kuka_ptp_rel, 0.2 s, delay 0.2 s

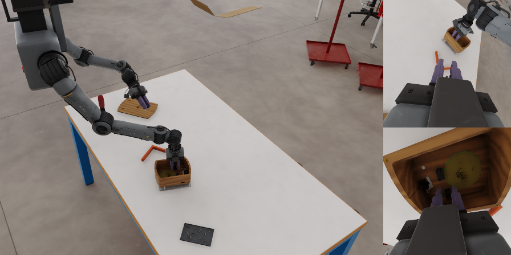R joints 24 8 20 56 8 -81 76, 530 -445 827, 1 -1 -100, -96 27 -1, 24. L joints 30 21 -52 92 -42 -15 54, 482 -101 1011, 24 -83 -51, -87 -42 27, 20. Torso joints 569. Base. Camera 42 -1757 2277, 31 70 -64, 92 -38 3

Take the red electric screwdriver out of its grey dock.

R: PTP_REL {A1 -0.57, A2 0.27, A3 -0.78, A4 5.20, A5 0.79, A6 -4.83, A7 -0.18}
L: PTP_REL {A1 -0.03, A2 0.03, A3 0.01, A4 0.05, A5 -0.01, A6 -0.01, A7 0.01}
